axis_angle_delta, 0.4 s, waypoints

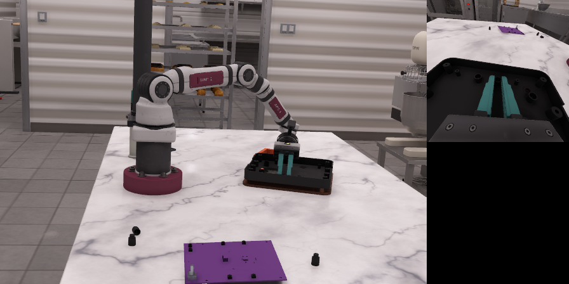R 395 28 36, -23 -88 -42, -97 25 1, 15. Camera -8 -1574 498, 11 97 -22, 99 -10 5

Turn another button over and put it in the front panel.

gripper: 3.0
